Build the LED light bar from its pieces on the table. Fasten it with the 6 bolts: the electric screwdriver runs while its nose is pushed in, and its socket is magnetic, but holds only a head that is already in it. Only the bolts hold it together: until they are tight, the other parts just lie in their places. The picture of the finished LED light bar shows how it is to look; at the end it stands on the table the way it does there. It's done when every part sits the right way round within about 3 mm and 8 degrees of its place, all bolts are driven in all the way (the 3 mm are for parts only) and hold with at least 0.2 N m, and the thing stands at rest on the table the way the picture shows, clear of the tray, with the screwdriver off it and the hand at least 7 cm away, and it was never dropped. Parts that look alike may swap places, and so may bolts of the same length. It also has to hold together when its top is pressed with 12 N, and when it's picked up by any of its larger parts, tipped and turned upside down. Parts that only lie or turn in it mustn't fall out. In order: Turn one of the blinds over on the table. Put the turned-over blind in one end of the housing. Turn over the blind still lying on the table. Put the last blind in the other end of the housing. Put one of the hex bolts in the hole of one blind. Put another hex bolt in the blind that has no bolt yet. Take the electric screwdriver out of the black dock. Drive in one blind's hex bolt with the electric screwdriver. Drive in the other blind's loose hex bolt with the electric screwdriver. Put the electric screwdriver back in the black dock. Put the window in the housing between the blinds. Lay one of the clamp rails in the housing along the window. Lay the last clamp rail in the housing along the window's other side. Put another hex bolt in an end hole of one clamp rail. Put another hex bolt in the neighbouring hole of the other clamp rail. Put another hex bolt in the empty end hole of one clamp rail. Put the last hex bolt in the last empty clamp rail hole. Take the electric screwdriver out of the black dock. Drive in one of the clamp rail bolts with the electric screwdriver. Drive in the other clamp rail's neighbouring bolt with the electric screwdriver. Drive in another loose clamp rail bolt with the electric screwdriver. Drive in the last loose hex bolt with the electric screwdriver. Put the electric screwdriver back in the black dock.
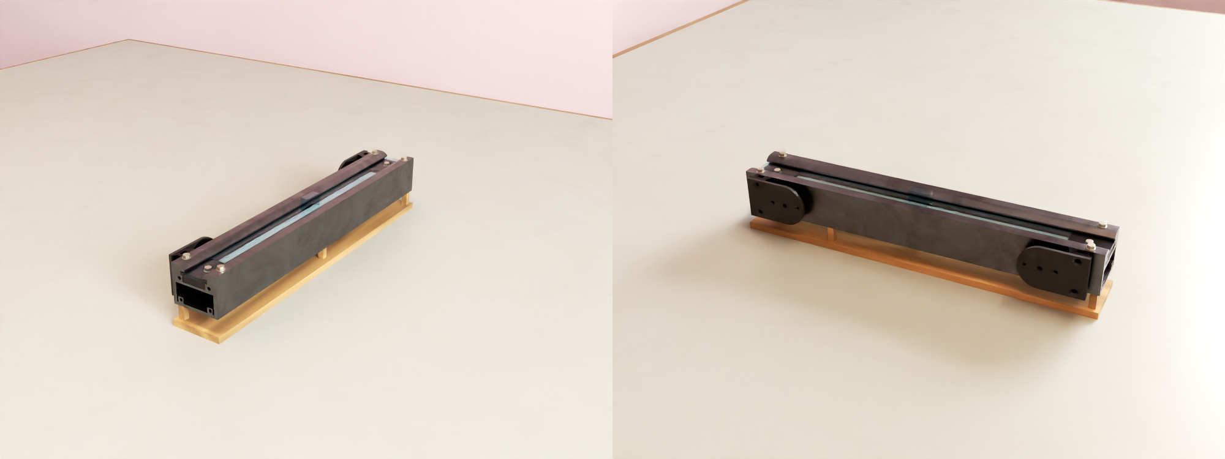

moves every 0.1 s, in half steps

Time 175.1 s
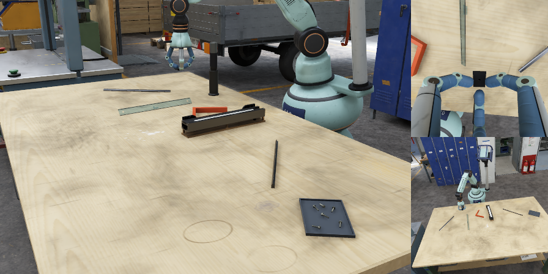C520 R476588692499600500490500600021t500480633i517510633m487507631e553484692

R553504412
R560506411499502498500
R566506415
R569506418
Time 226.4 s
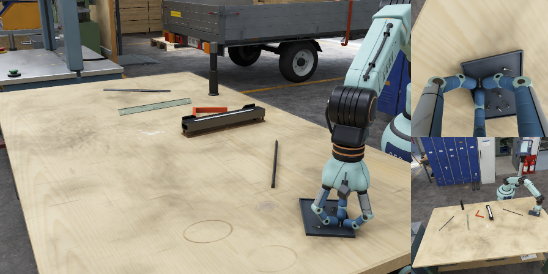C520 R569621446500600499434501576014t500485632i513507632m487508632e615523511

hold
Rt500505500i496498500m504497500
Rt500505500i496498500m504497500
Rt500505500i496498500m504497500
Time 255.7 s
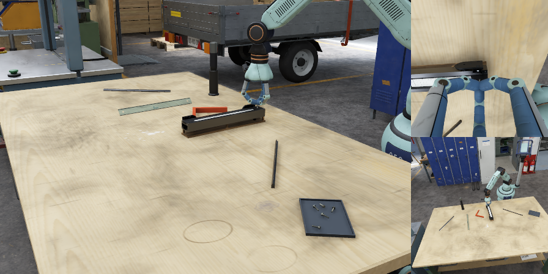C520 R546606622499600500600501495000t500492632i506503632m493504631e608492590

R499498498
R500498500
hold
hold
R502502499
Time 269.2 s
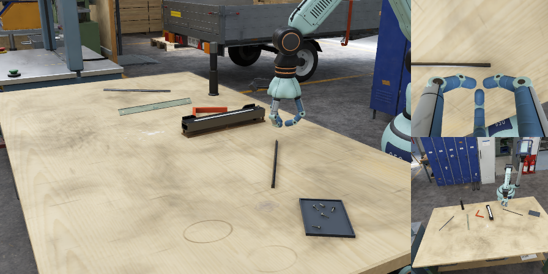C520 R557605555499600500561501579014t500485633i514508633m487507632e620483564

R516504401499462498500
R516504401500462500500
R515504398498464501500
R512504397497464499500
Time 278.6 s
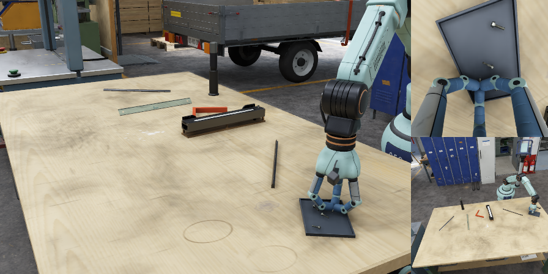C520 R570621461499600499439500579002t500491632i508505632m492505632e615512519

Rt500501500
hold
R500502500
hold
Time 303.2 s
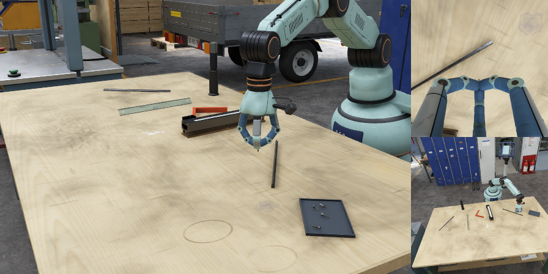C520 R531601509500600499407500464000t500492632i507503632m494503632e585515573

R450492585500478500500
R445492589500478500500
R444494587503478501500
R442494584503478501500
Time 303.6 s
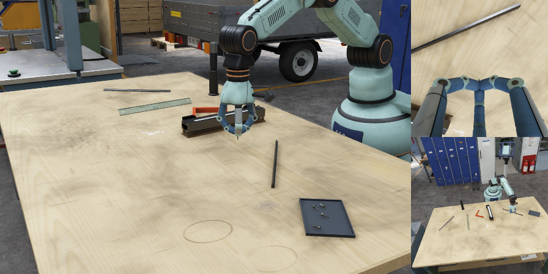C520 R519599528500600499414499449000t500492632i507503632m494503632e581509583

R442496582500476500500
R442496584500478500500
R445496585500478500500
R449494583501478502500
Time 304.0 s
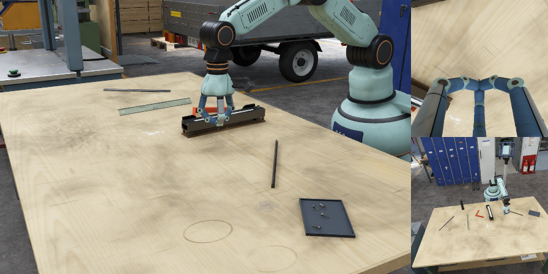C520 R507598546500600498424499435000t500492632i507503632m494503632e576508591

R451496584501478502500
R453498588502478499500
R451500589502478499500
R448500588501478502500
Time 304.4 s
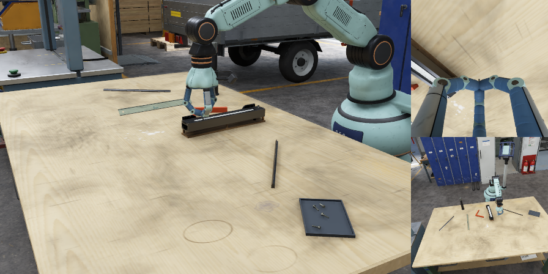C520 R496598565500600499437499423000t500492632i507503632m494503632e571509599

R453502579501478502500
R460508569500478500500
R466514558500478500500
R472516547501476502500
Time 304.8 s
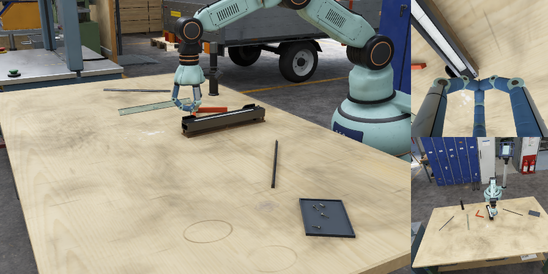C520 R488599579500600499449499414000t500492632i507503632m494503632e566512606

R479514531501480502500
R485512522502486499500
R491506510502492499500
R497502503501498502500
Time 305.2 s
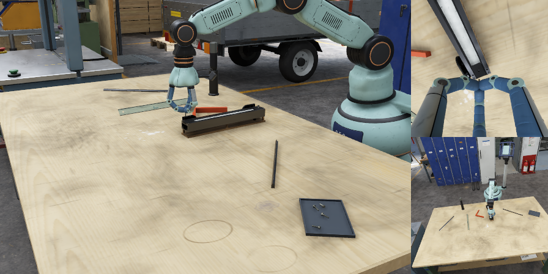C520 R483602586500600499461499408000t500492632i507503632m494503632e564515608

hold
hold
hold
hold
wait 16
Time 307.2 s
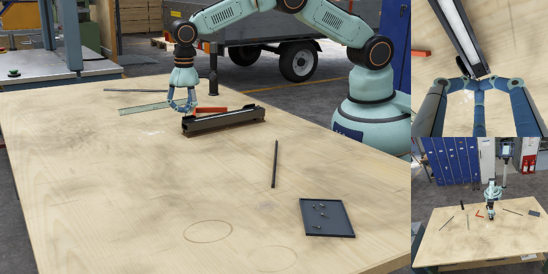C520 R483602586499600499461499408000t500492632i507503632m494503631e564515608

R503502501
R504504500
R507506501
R512508503
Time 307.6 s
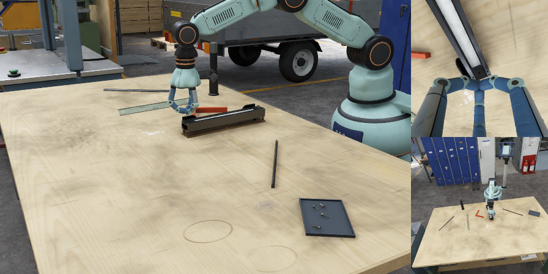C520 R484603586499600499461499408000t500492632i507503632m494503631e564514608

R512510503
R510512502
R507510501
R503506501
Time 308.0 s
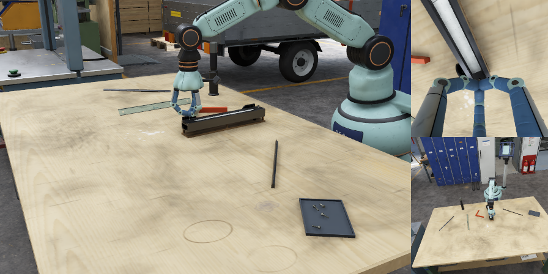C520 R486605586499600499461499408000t500492632i507503632m494503632e565512608

R500504500
R499504498
R499504498
R498504501
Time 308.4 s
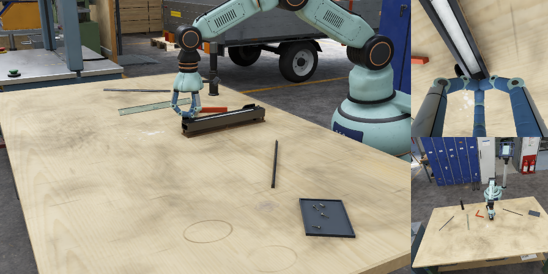C520 R486606586499600499461499408000t500492632i507503632m494503631e565513608

R499504503
hold
hold
hold
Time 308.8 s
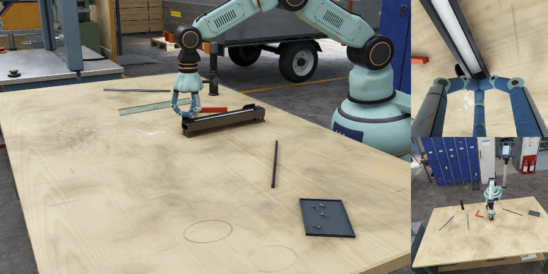C520 R486606586499600499461499408000t500492632i507503632m494503631e565513608

hold
hold
R499498498
R499496498
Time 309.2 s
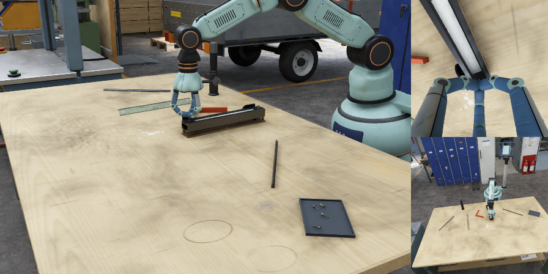C520 R486606586499600500461499408000t500492632i507503632m494503631e565513608

hold
R499500498
hold
R497502499
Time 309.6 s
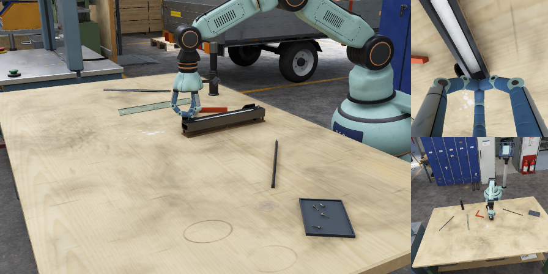C520 R486606586499600500461499408000t500492632i507503632m494503631e565513608

R498502501
R500504500
hold
hold
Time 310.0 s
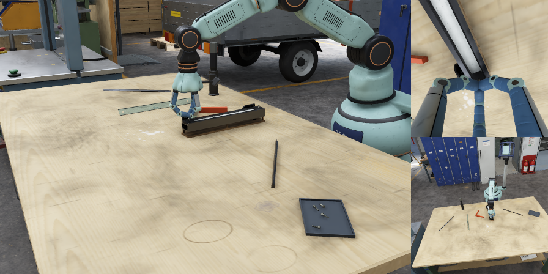C520 R486606586499600499461499408000t500492632i507503632m494503631e565514608

hold
hold
hold
R500500500
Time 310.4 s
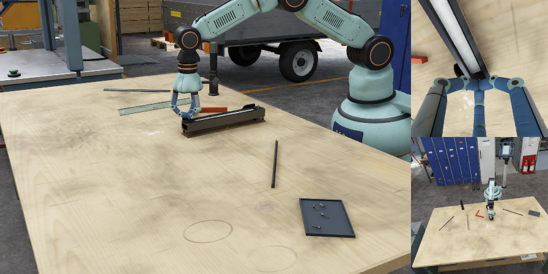C520 R486606586499600500461499408000t500492632i507503632m494503631e565514608

R500494500
hold
hold
R503500501
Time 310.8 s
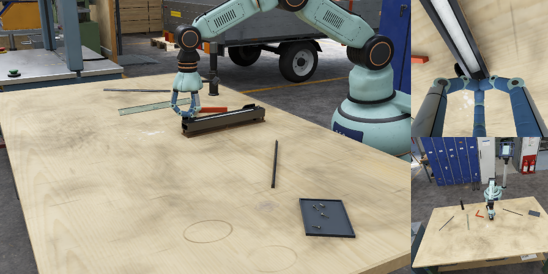C520 R486606586499600499461499408000t500492632i507503632m494503631e565513608

R503502501
hold
R500504500
R499504498
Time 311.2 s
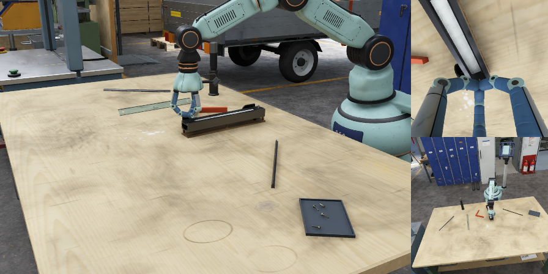C520 R486606586499600499461499408000t500492632i507503632m494503631e565513608

hold
R500502500
hold
hold
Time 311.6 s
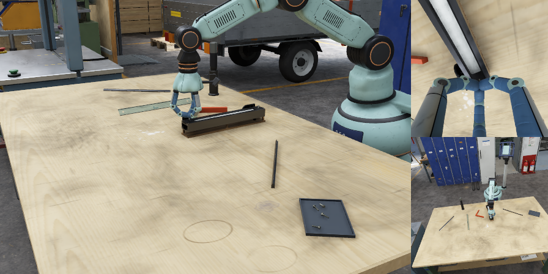C520 R486606586499600499461499408000t500492632i507503632m494503631e565513608

hold
R500498500
R500496500
hold
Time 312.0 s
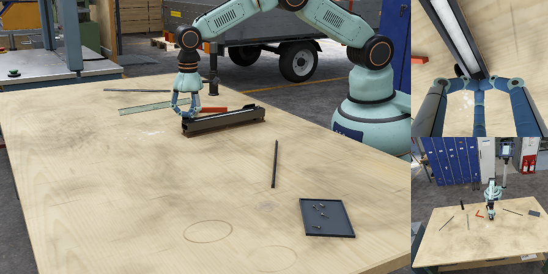C520 R486606586499600500461499408000t500492632i507503632m494503631e565513608

R498498501
R498500501
R500502500
R500504500
R500504500
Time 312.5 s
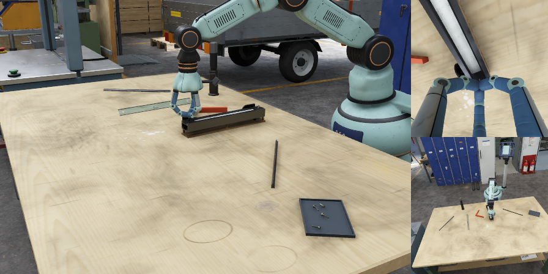C520 R486606586499600499461499408000t500492632i507503632m494503631e565513608

hold
hold
R500502500
hold
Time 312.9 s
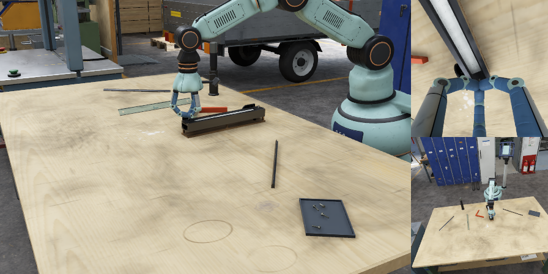C520 R486606586499600499461499408000t500492632i507503632m494503631e565513608

Rt500502499i497499498m502499498
R500498500
R501496502
R502494499m502499499
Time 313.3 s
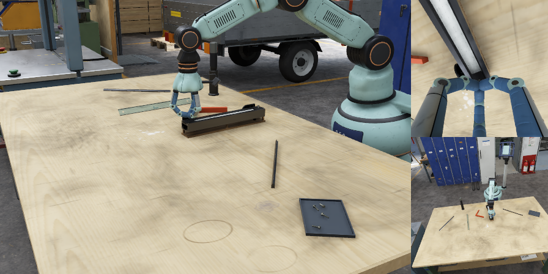C520 R486606586499600499461499408000t500492632i507503632m494503631e565513608

hold
R502500499
R502502499
hold
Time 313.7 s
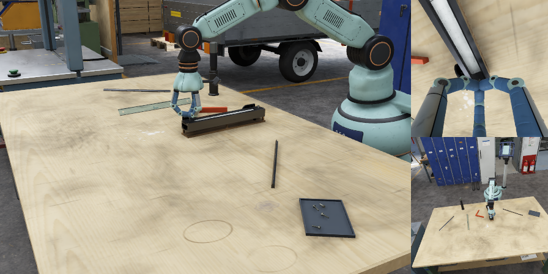C520 R486606586499600499461499408000t500492632i507503632m494503631e565513608

R501502502
R501504502
hold
hold
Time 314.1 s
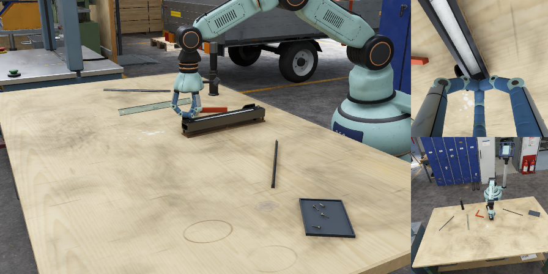C520 R486606586499600499461499408000t500492632i507503632m494503631e565513608

hold
hold
hold
R500498500
R498496501
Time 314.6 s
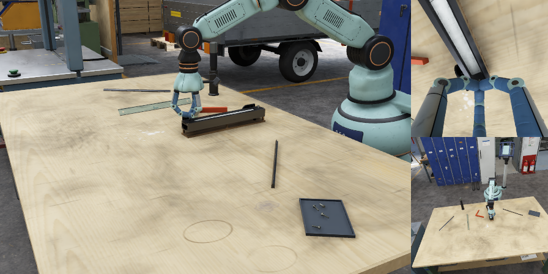C520 R486606586499600499461499408000t500492632i507503632m494503631e565513608

hold
R498500501
hold
R498502501
R499504498
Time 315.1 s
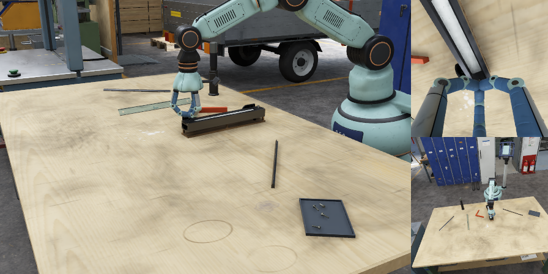C520 R486606586499600499461499408000t500492632i507503632m494503631e565513608

hold
R500502500
hold
hold
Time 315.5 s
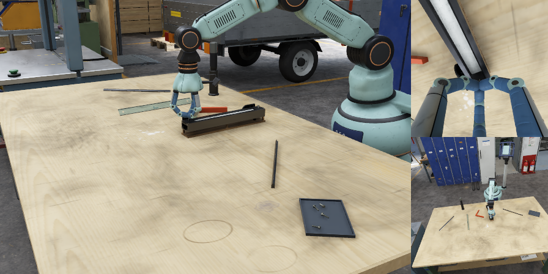C520 R486606586499600499461499408000t500492632i507503632m494503631e565513608

hold
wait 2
R502504499
hold
R502504499
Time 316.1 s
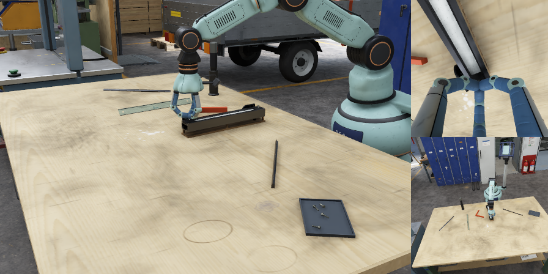C520 R486607586499600499461499408000t500492632i507503632m494503631e565513608

R502504499
R502504499
R500504500
R500504500
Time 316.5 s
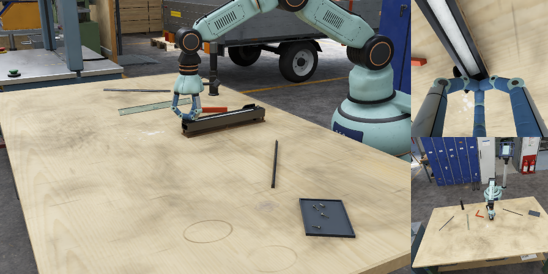C520 R486608586499600500461499408000t500492632i507503632m494503631e565513607

R500504500
R500504500
R500504500
R500500500i497498498
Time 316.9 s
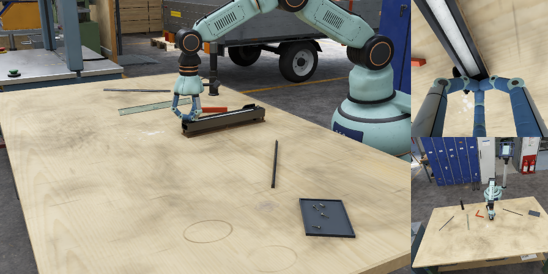C520 R486608586499600499461499408000t500492632i507503632m494503631e565514607

hold
hold
hold
hold
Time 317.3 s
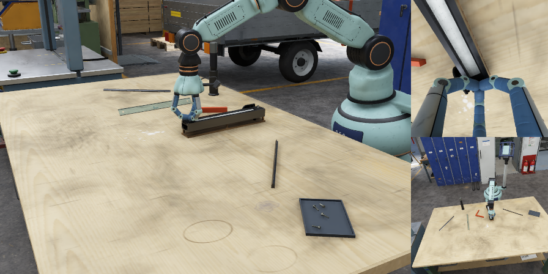C520 R486608586499600499461499408000t500492632i507503632m494503631e565514607

hold
hold
Rt500501499i498499498
Rt500501500i499500500m501500500
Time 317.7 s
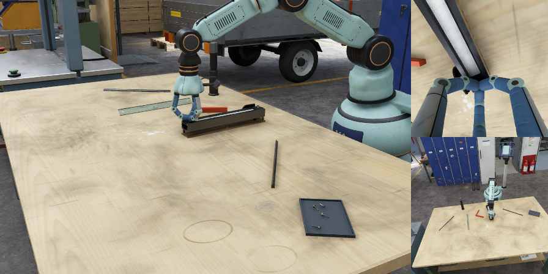C520 R486608586499600499461499408000t500492632i507503632m494503631e565514607

Rt500499500i501501500m499501500
Rt500496500i503502500m497502500
Rt500494500i506503500m494503500
Rt500494500i506503500m494503501
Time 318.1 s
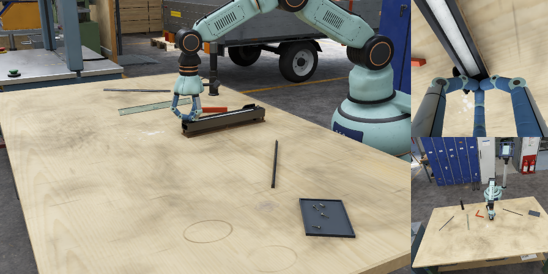C520 R486608586499600499461499408003t500490632i508504632m493504631e565514607

hold
Rt500498501
Rm499501501
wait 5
R500498500
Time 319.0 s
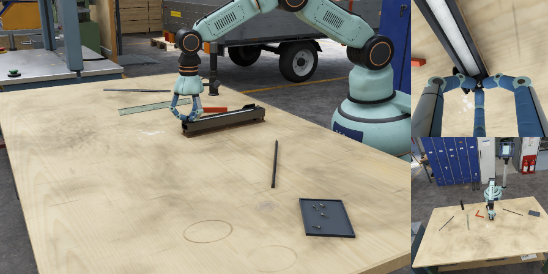C520 R486608586499600499461499408014t500485633i513507632m487507633e565514607

R499496498
R497490499
R498486501
R499484503
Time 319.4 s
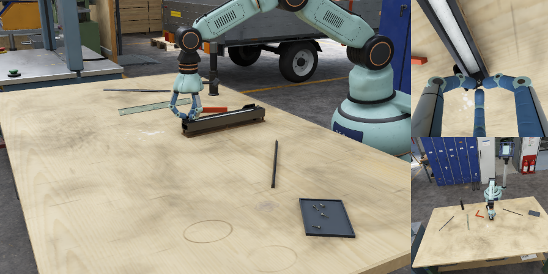C520 R486606586499600499461499408014t500485633i513507632m487507633e565513608

R501484502
R501486502
R500490500
R500494500
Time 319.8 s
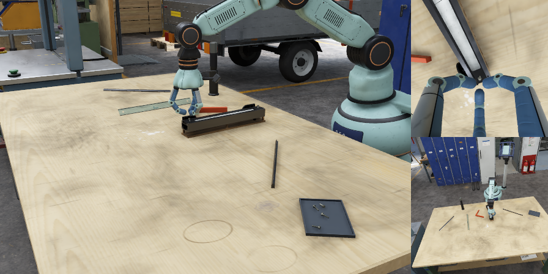C520 R486603586499600499461499408014t500485633i513507632m487507633e566512608

hold
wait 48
Ri500501501m499500500
Rt500492506i506504507m493504506
Rt500474515i524515516m475514516
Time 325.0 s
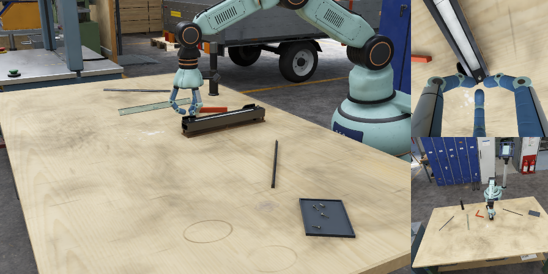C520 R486603586499600499461499408022t500480637i517509637m484509636e566512608

Rt500451516i543525516m456525516
Rt500447508i545526508m455526508
Rt500463500i536521499m464521499
Rt500479496
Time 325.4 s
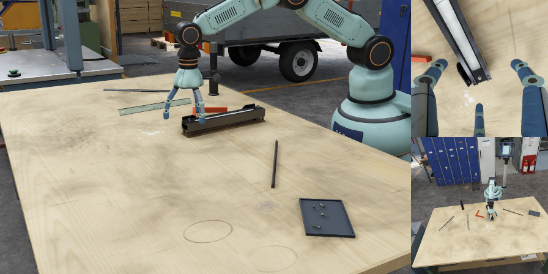C520 R486603586499600499461499408136t500424649i566538649m434538649e566512608

Ri509505497
hold
Rm499501499
hold
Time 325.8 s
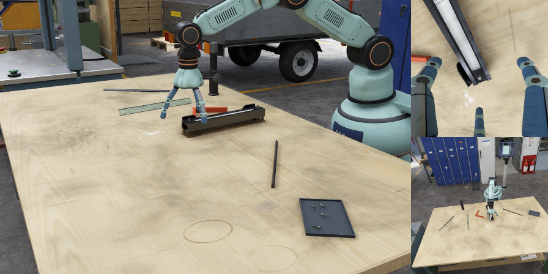C520 R486603586499600499461499408142t500418647i571541647m429541647e566512608

hold
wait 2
R500498500t500506500i495497500m505497500
R501488506500510500500t500513500i490494500m511494500
R503474516500522500500t500512500i490494500m510494500
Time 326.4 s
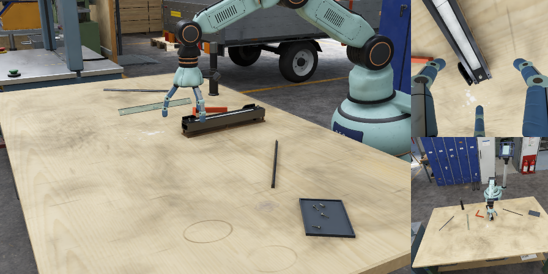C520 R486601587499600500456499410130t500427647i563537647m437537647e566511608

R507462525500534500500t500509500i491495500m509495500
R510456533499544498500t500506500i491495500m509494500
R512444543500548500500t500505500i490495500m510494500
R512438554500548500500t500505500i491495500m509495500
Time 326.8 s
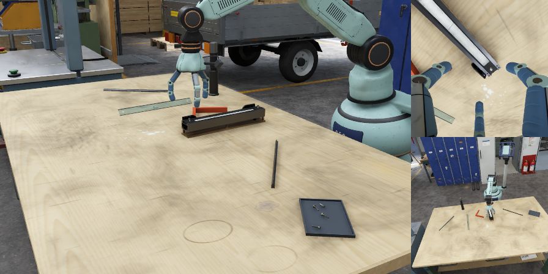C520 R488592594499600499433499426110t500435647i554531647m446531647e570504612

R512432564500548500500t500506500i491494500m510495500
R513430571499548498500t500507500i490494500m510495500
R515430574499548498500t500508500i490494500m510494500
R515432581502550499500t500508500i490494500m510494500
